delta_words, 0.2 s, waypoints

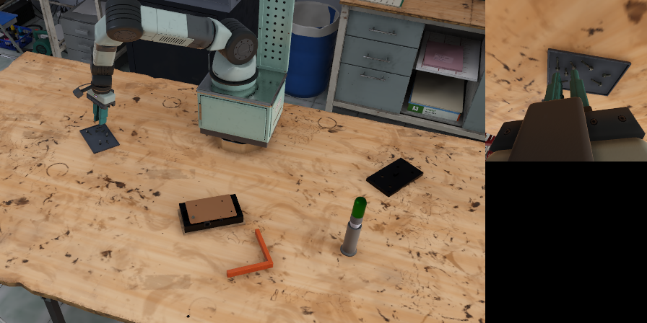R -485 1107 1478, -17 98 -6, 78 10 -62, 16. Camera 1161, 2 66 75, 100 -3 0

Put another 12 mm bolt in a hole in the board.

R left 5 down 1 away 5 tipaway 1 cw 1
